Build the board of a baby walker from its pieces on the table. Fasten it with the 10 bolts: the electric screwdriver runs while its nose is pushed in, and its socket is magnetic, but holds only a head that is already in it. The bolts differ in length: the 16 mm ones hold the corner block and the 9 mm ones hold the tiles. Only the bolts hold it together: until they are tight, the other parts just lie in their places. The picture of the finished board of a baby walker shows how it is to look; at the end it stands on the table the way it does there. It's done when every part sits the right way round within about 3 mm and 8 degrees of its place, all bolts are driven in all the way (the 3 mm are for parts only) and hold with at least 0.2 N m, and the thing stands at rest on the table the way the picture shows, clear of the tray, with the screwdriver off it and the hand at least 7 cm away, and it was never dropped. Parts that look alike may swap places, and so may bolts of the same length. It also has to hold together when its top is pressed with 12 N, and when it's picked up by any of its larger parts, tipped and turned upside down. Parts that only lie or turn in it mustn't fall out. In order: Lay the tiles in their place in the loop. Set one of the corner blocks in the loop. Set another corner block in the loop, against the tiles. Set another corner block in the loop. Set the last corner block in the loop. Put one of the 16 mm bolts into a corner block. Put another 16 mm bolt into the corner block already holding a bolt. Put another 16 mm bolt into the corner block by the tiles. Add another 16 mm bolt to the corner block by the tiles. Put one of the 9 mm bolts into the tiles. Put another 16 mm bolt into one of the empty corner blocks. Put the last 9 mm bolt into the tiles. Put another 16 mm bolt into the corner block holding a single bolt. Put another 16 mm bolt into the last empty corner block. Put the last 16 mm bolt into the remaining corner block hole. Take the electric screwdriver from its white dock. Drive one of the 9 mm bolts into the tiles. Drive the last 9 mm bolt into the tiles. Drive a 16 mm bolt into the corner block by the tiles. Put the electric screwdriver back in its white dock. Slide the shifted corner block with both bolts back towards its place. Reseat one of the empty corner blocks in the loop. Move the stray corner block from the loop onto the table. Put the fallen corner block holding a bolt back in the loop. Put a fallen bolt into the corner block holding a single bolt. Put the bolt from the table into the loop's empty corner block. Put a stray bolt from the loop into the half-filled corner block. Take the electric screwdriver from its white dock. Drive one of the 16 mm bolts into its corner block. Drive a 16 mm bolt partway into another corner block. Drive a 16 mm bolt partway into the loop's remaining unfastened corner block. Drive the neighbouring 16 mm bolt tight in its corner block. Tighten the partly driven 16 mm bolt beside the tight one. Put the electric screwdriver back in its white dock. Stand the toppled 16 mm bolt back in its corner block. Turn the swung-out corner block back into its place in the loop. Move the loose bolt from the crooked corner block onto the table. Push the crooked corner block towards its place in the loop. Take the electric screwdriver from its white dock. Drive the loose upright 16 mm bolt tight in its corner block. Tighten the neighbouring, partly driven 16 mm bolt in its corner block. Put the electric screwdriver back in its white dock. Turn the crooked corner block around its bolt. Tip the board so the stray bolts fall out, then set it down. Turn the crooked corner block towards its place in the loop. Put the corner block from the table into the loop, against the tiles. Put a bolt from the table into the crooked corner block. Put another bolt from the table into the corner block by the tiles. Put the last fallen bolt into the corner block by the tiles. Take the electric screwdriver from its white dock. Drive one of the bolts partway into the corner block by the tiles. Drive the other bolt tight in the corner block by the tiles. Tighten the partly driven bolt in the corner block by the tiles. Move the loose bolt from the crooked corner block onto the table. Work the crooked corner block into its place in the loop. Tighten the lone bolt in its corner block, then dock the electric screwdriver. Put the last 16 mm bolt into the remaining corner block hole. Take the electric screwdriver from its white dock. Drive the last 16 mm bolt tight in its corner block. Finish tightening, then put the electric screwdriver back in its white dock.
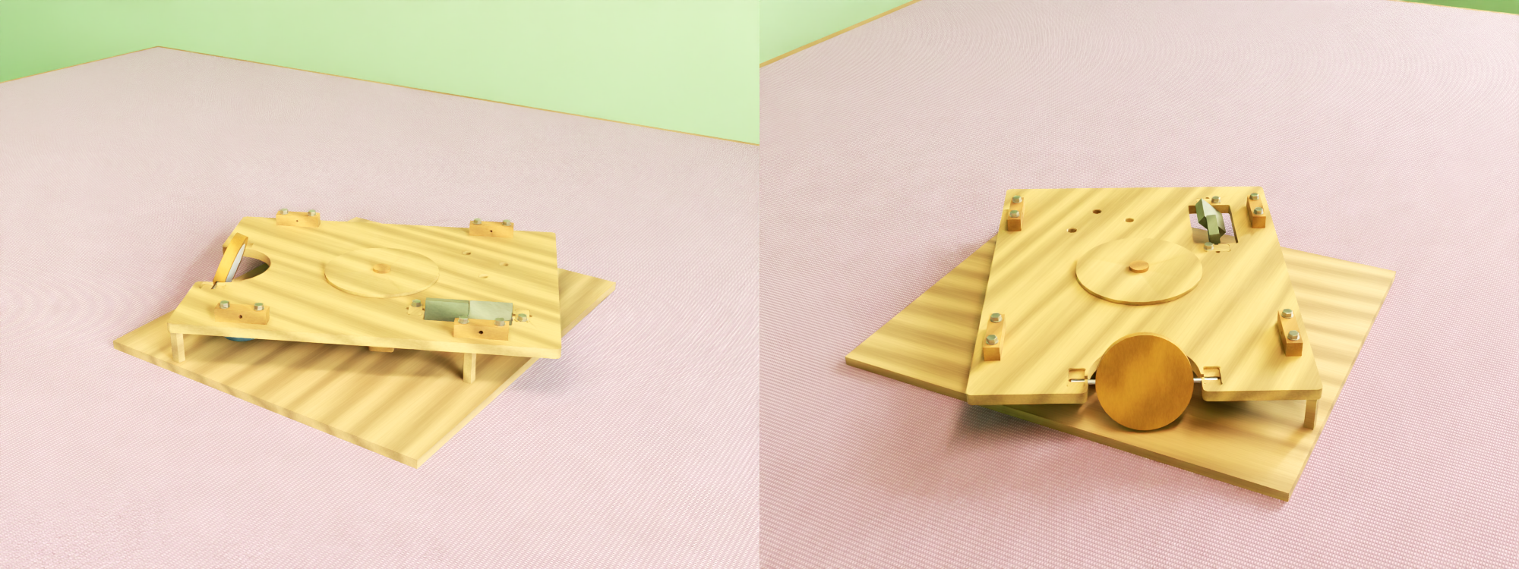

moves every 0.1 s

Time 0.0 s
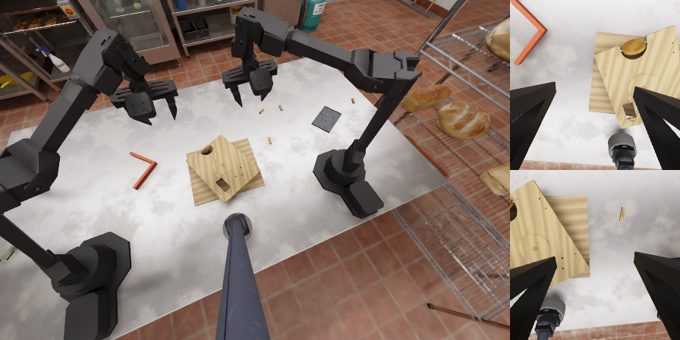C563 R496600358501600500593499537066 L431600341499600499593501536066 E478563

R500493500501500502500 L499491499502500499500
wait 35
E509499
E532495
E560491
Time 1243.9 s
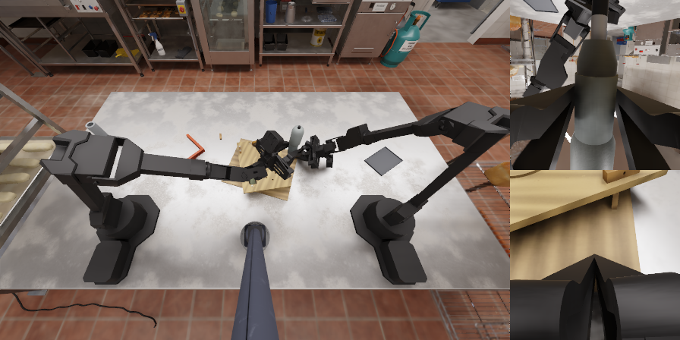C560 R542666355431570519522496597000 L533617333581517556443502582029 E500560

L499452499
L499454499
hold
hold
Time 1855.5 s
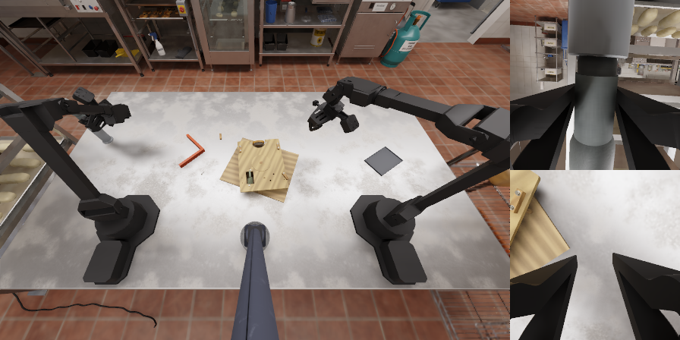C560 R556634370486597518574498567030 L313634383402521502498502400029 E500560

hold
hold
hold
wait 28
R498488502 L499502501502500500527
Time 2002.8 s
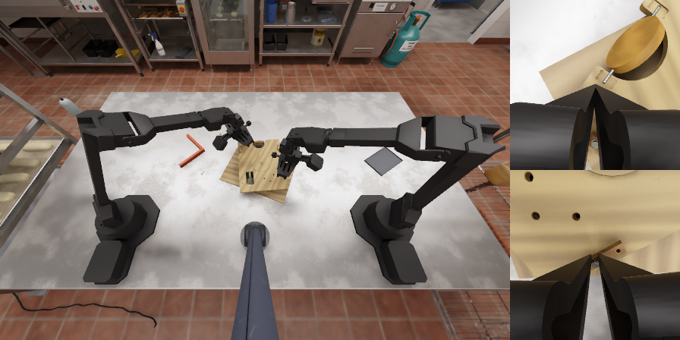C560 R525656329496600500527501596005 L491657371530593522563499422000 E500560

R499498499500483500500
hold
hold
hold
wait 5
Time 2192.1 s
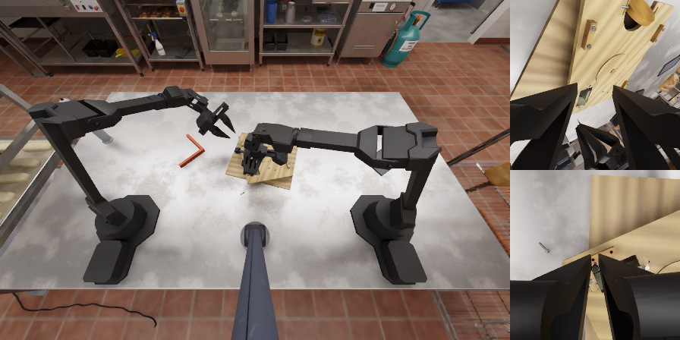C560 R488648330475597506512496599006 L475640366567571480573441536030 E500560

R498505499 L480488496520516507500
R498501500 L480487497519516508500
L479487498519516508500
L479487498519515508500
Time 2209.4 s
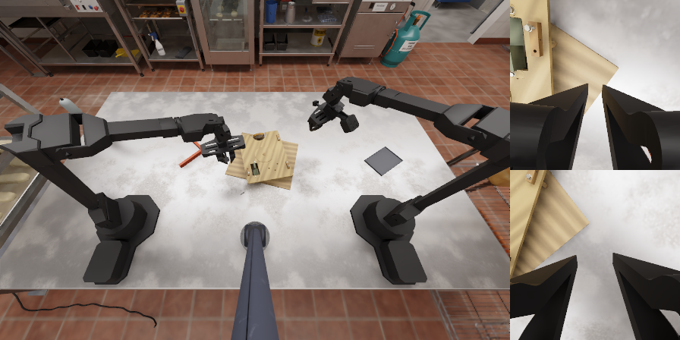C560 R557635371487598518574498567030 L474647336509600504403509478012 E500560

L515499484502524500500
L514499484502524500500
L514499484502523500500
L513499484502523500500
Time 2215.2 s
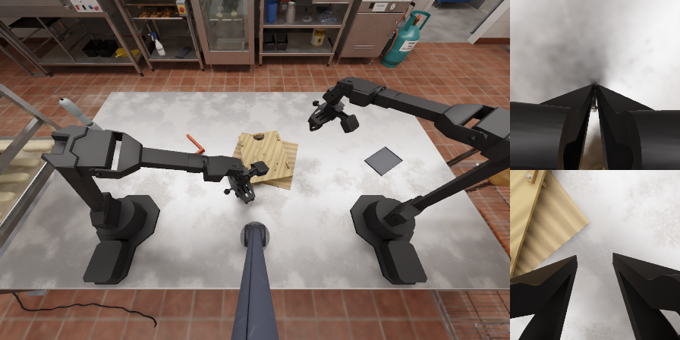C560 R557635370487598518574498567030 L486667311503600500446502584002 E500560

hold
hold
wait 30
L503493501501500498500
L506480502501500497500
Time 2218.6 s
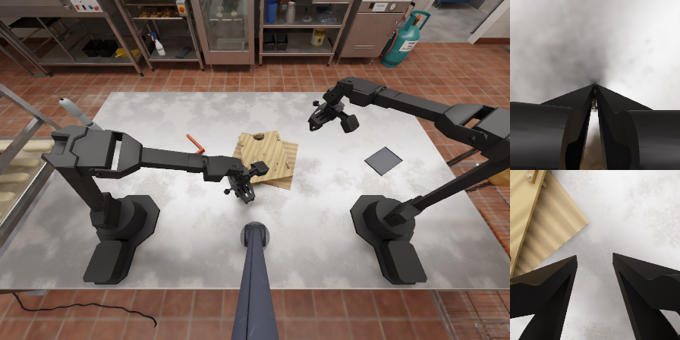C560 R557635370487598518574498567030 L486667311504600500446502584002 E500560

L507467505502499496500
L507454509505498497500
L507447517510495497500
L504450525515492499500
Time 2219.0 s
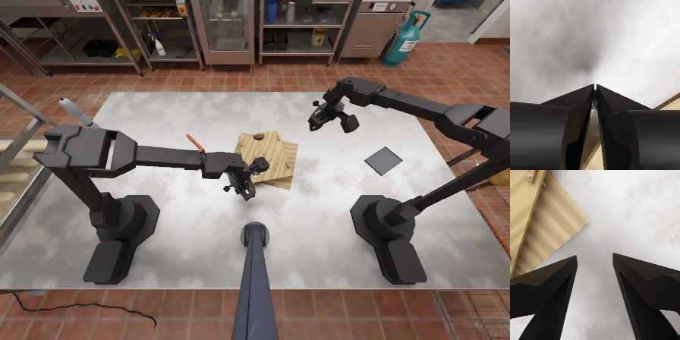C560 R557635370487598518574498567030 L486660313502600504444498583002 E500560

L502460530519491501500
L501470534521490502500
R496490502502500502500 L502476535521490501500
R491491504501501503500 L504479536521490500500
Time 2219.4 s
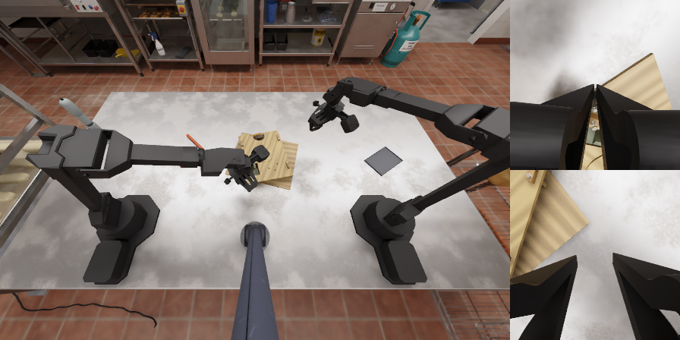C560 R557635370487598518574498567030 L485652322496597524435480573002 E500560

R481489505501502505500 L505482536522490500500
R469487506500504507500 L506481536522491499500
R456484504499505509485 L507480535522491497500
R445481502498506511500 L508479533522491496500
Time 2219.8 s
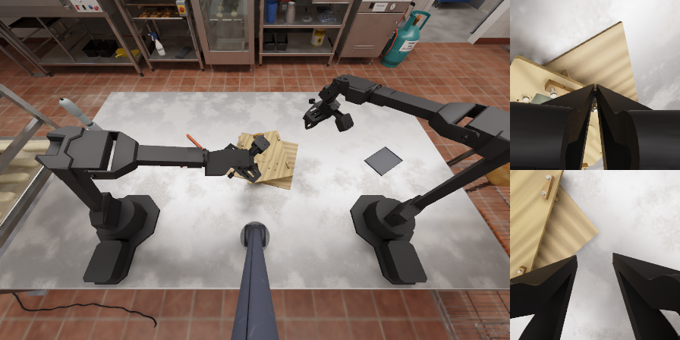C560 R550633372483597517577503563027 L486649334492589545427464558002 E500560

R439478498497506512500 L509480532522491495500
R436477494496506513500 L510480530523492494500
R436476491495506513500 L511479528523493493500
R437477490495506513500 L512478526523494492500
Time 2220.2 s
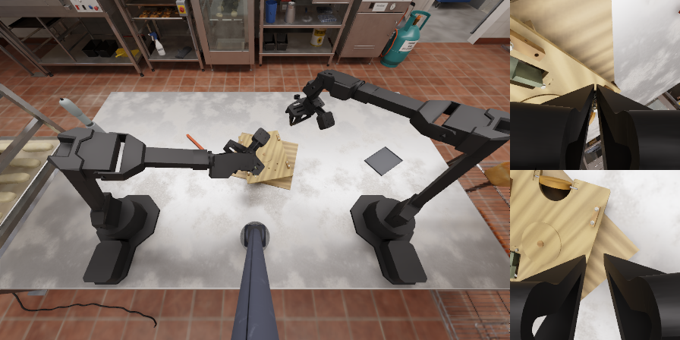C560 R531629370473595514581515557015 L487645343490577563420456540002 E500560

R438477487494505513500 L513477524522495491500
R438476484494505513500 L515476523522496490500
R440478482493504513500 L517476521522497489500
R442482481494504512500 L517477518521498489500
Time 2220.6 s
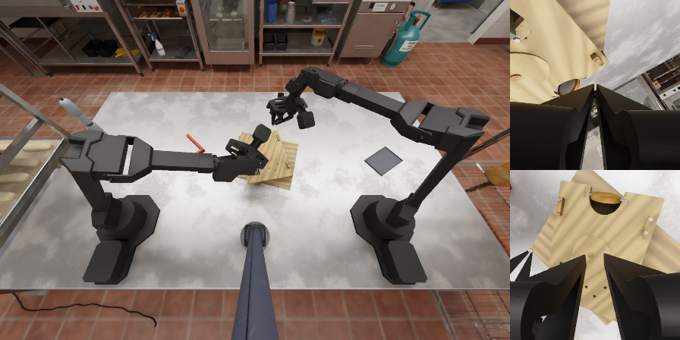C560 R513624365462592508582530549015 L490640351492561579413457525002 E500560

R450489483495503510500 L517479515519499489500
R460495487496502508500 L517480513517500490500
R471500492 L516481511516500490500
R482505496499501503500 L515482509514501491500
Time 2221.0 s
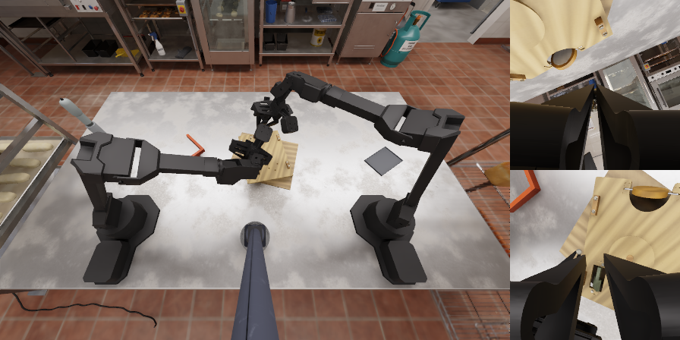C560 R500625360456590503581538545015 L494637355496546589409462515002 E500560

R490505499 L514484507512501492500
L514485505510502492500
L513486504509502493500
L512486502508502493500
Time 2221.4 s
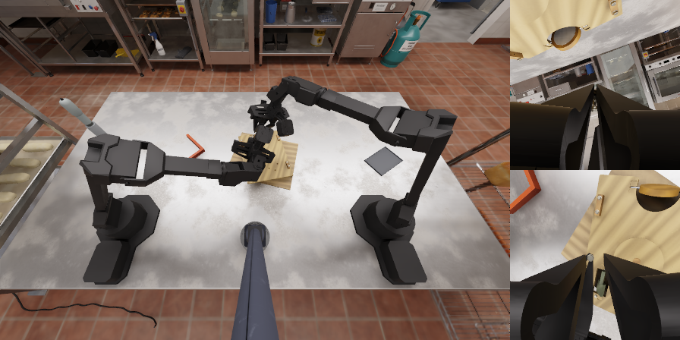C560 R498627360455589503581539544015 L497635357499537593406467512002 E500560

L510487501
L508489500504502496500
L506490500
hold
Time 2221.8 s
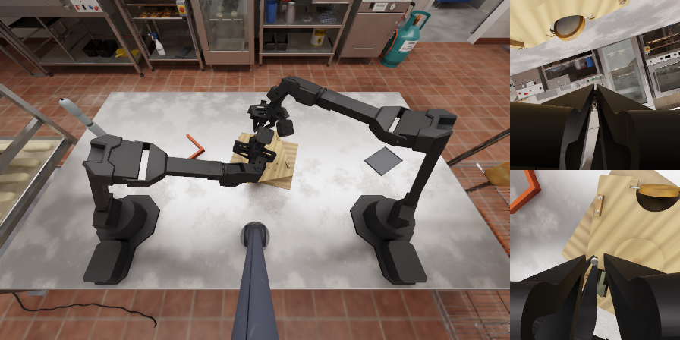C560 R498627360455589503581539544015 L499633358501533595405470512002 E500560

hold
hold
hold
hold
R498495499
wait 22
R497494500
R496493500
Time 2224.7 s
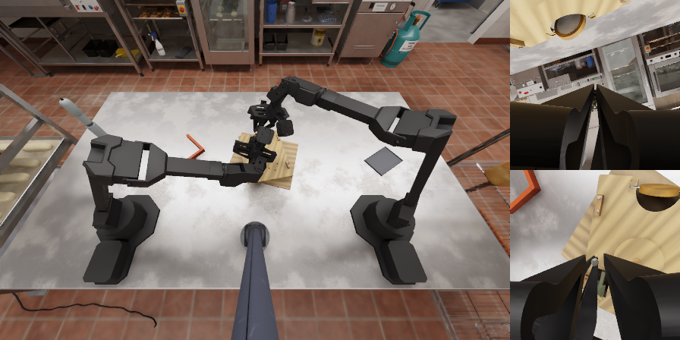C560 R498628360455589503581539544015 L499633358502532595405470512002 E500560

R495494500
R496497498
R496498498
R496499498
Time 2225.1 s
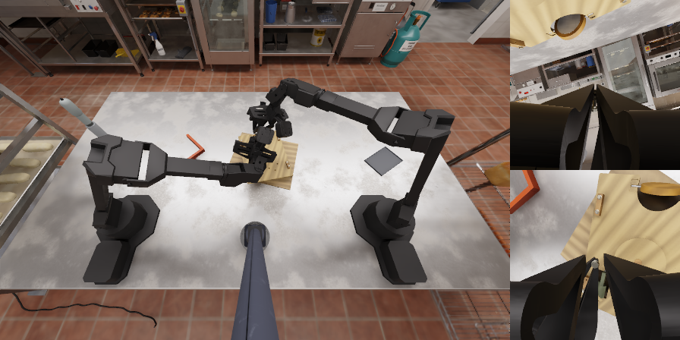C560 R497629359455589503581539543015 L499633358502532595405470512002 E500560

R497499498
R497498498
R497497499
R497497499
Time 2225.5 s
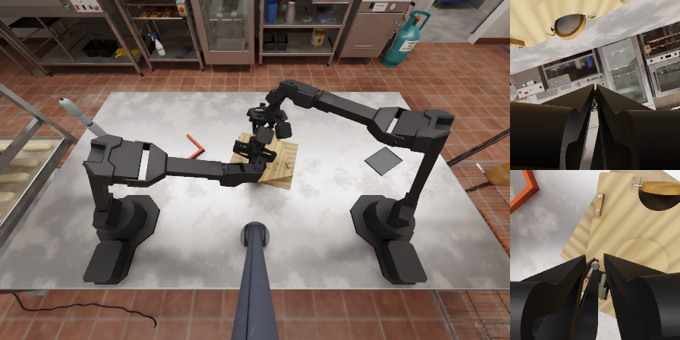C560 R497630359455589503581539543015 L499633358502532595405470512002 E500560

R497496499500499501485
hold
R498495499
hold
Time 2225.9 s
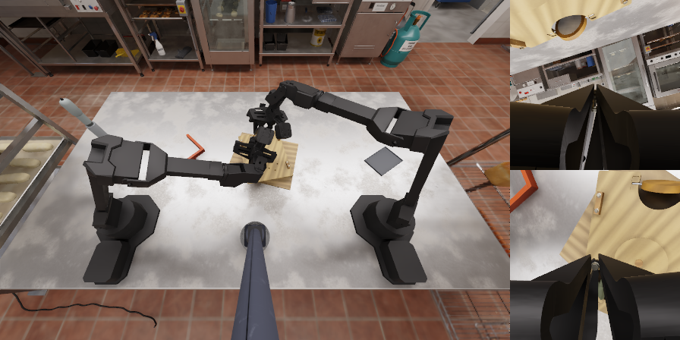C560 R497630359455590503581539543006 L499634357502533595405470512002 E500560

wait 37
L503490500501501498514
R498490500501500502500 L503489500501501498509
R498486501502500503500 L502487500
R498485501 L502487500501500497500
hold
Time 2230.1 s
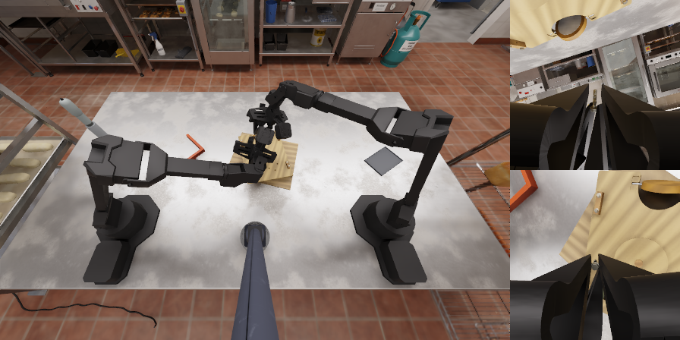C560 R497630359456590503581539543006 L499634357502533595405470512011 E500560

L501483494
L499479488500499495500
L495476481498497492500
L490473477496495487500
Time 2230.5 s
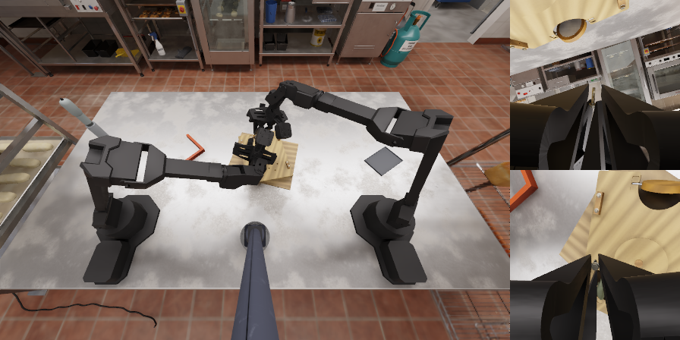C560 R497630359456590503581539543006 L499633354501534594405472511011 E500560

L484474481493492483500
L480476489491490481500
L478479494490489480500
L477480497490488479500
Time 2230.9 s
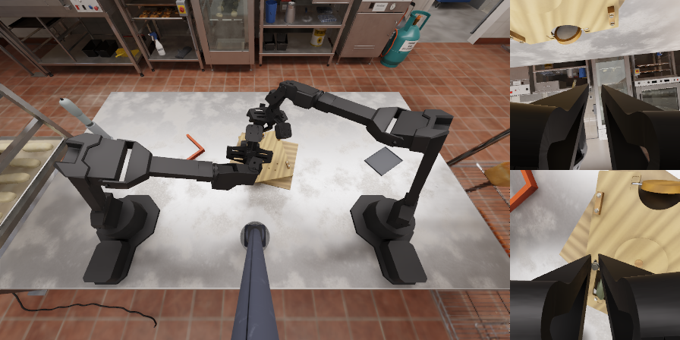C560 R497630359456590503581539543006 L493630350498544590401490502011 E500560

L476482498490487479500
L477483498490487479500
L478484496490486479500
L479484495490486479500
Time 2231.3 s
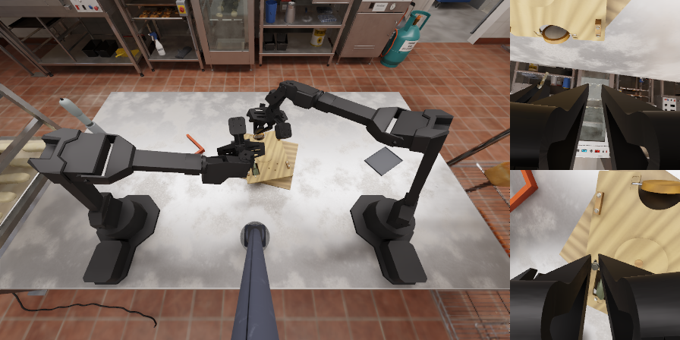C560 R497630359456590503581539543006 L486629348494554584401510487011 E500560

L480485493490486479500
L480485492490486479500
R498485501 L481486491490486479500
L481486491490486480500
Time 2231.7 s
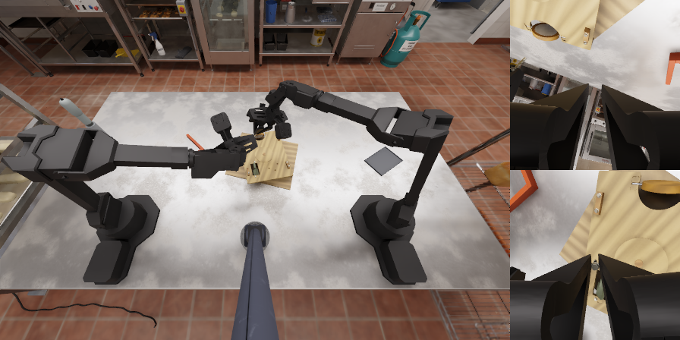C560 R497630359455590503581539543006 L480628346493565576409527469011 E500560

L481487490490486480500
R498484501 L481487489490485481500
R500477501503500503500 L482486488491485481500
R501470500504499504500 L483486488491485481500
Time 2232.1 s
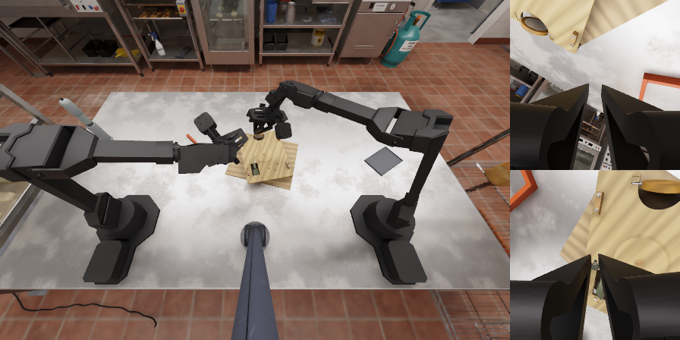C560 R497630359456590503581539543006 L474628342494574567421538451011 E500560

R500474495505495501500 L484487487490485481500
R496481490506491499500 L484488487490484481500
R491490482508487496500 L485488487490484482500
R486496476509484495500 L485487486490484482500
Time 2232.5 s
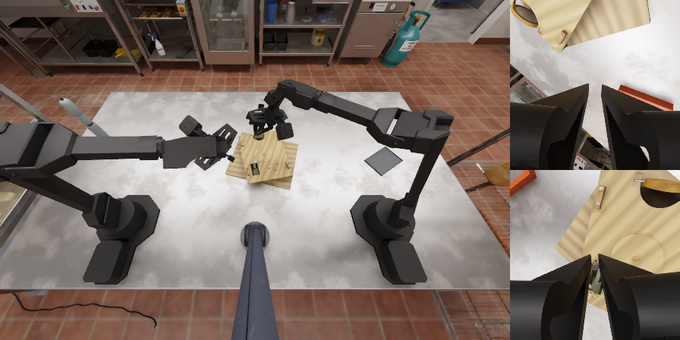C560 R497630356460591503579533552006 L469627337497582557439544434011 E500560

R484503473510482494500 L485488485490484482500
R483509473510481493500 L485488485490483482500
R484510474510481493500 L486489484489483483500
R485509475511481493500 L487489484489483483500
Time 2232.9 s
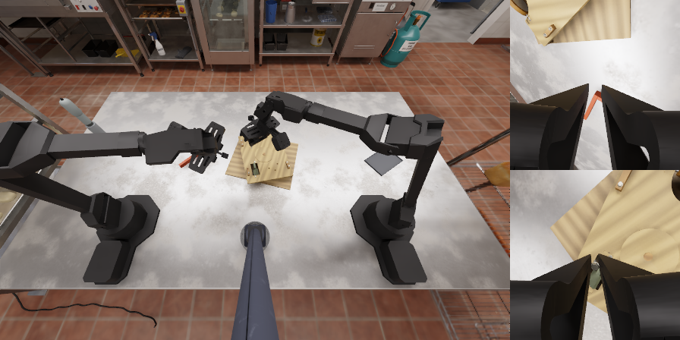C560 R492635347468595504568520570006 L465626332501588547460543419011 E500560

R485508475511481493500 L487488483489483483500
R485510476511481493500 L487488483489483483500
R487514478509482493500 L488487483489483484500
R490517480508484494500 L489488482489483484500
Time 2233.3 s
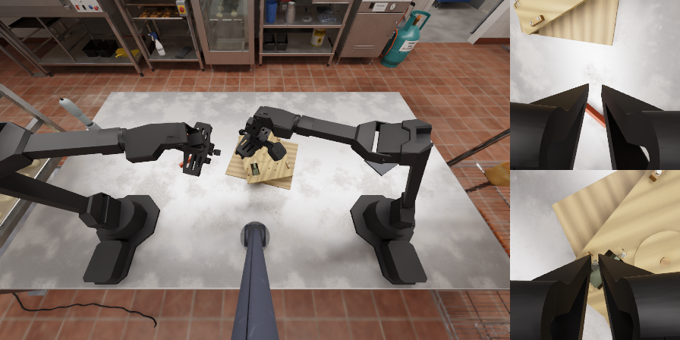C560 R489641339476597508553506585006 L461624327507593536483537409011 E500560

R492519485507488495500 L490488482488483485500
R494518489505492497500 L490488481488483485500
R496517493503495499500 L491488482488483485500
R498513497 L491487482488483485500
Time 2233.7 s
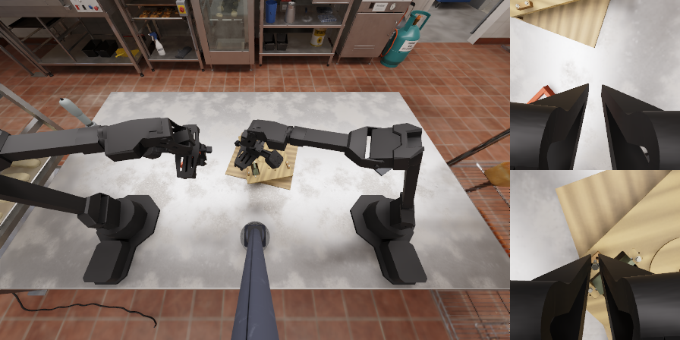C560 R487648335479597510545500589006 L458622321515596525506525403011 E500560

L492487481487483486500
R499501501 L492487480487483486500
L493488481488484487500
L493488482489485489500
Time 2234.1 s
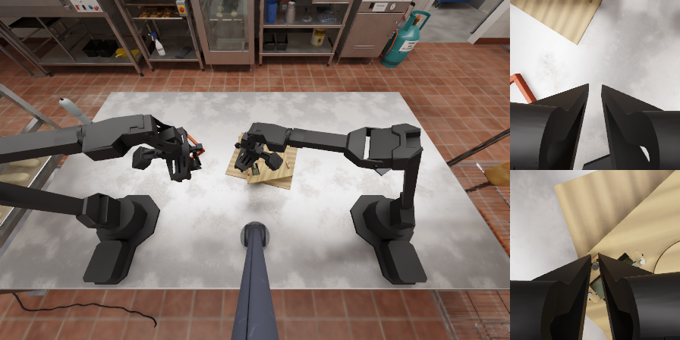C560 R487650335479597510545500589006 L455620315523596515527509404011 E500560

L495489486491489491500
L496491490493492493500
L498493494496495495500
hold
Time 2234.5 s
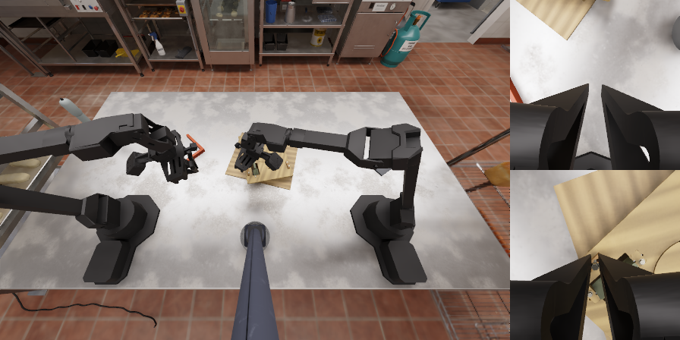C560 R487650335479597510545500589006 L454619311527596510536500407011 E500560

L500494499
hold
hold
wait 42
R499496501
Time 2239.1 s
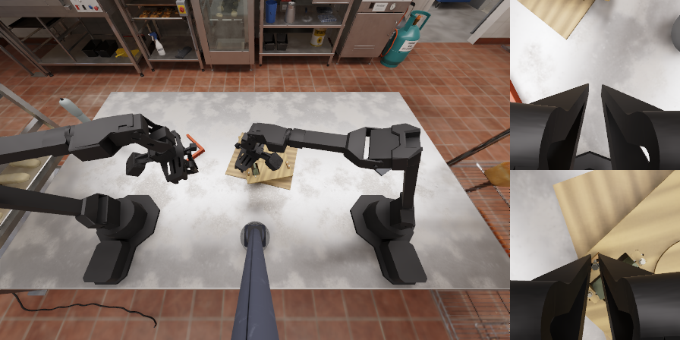C560 R487651335479597510545500589006 L454619311527596510536500407011 E500560

R500497502
R501499503
R502499503
R502499503501500501500
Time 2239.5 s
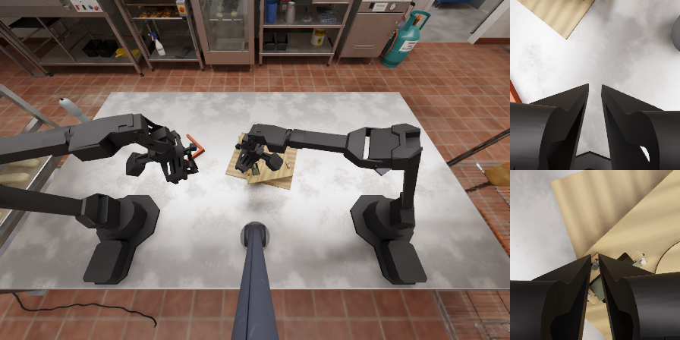C560 R488652335480597510545500590006 L454619311527596510536500407011 E500560

R501499503
R499498502
R499498502
R499498502
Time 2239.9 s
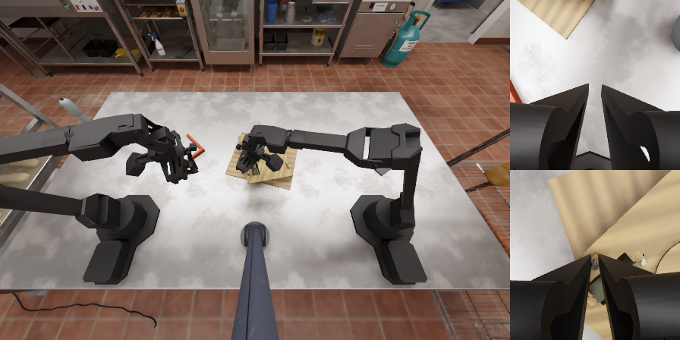C560 R488653335480597510545500590006 L454619311527596510536500407011 E500560

R499499502
R499499502
hold
hold
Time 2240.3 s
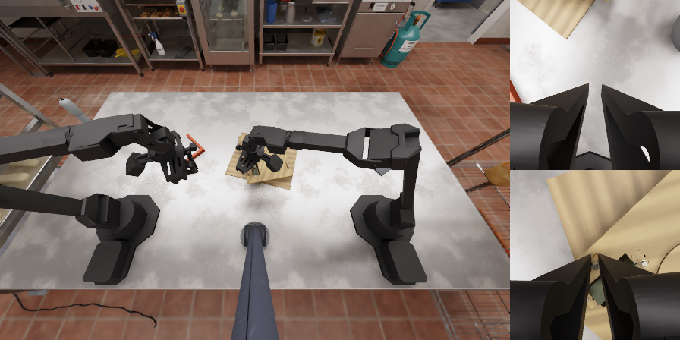C560 R488654335480597510545500590006 L454619311527596510536500407011 E500560

hold
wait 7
R499497501
R498498500
R498499500
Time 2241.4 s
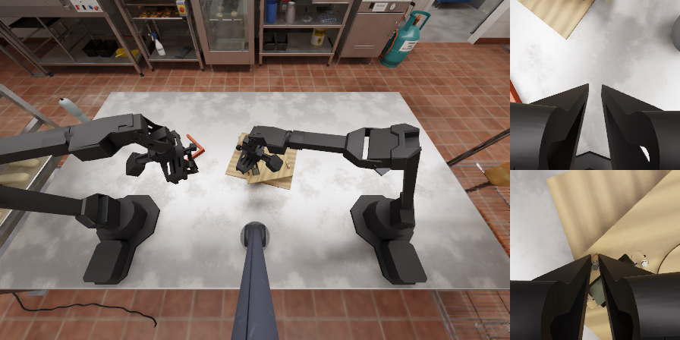C560 R488654335480597510545500590006 L454619311527596510536500407011 E500560

R498499500
R498500500
R498500500
hold
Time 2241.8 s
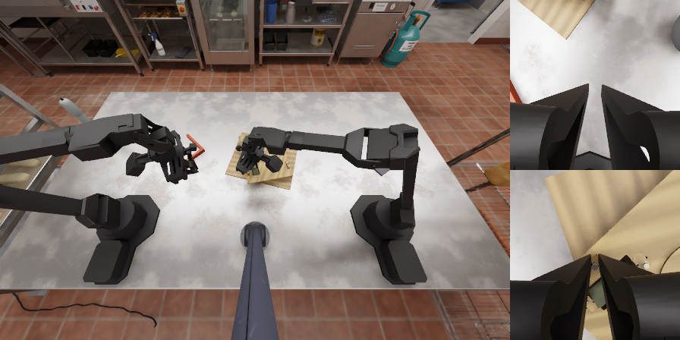C560 R488655335480597510545500589006 L454619311527596510536500407011 E500560

hold
hold
hold
hold
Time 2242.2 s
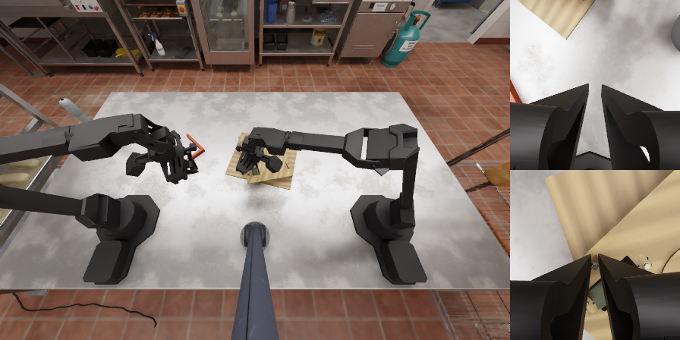C560 R488655335479597510545500590006 L454619311527596510536500407011 E500560

R499497500
hold
hold
hold
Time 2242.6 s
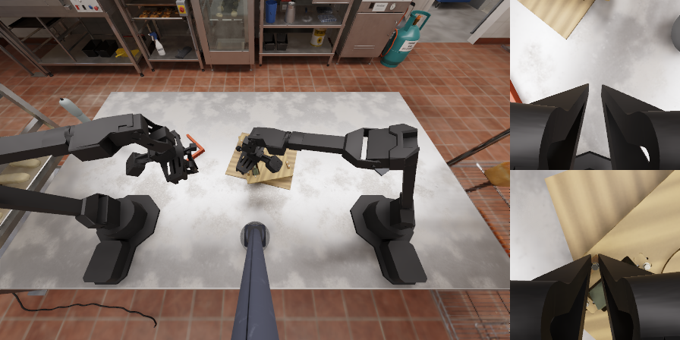C560 R488655335479597510545500590006 L454619311527596510536500407011 E500560

hold
hold
hold
hold
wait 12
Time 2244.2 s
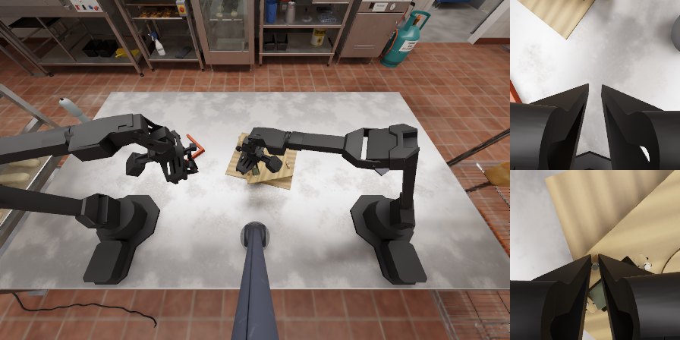C560 R488655335479597510545500590006 L454619311527596510536500407011 E500560

hold
hold
hold
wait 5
R499496500501500501514 L500494501
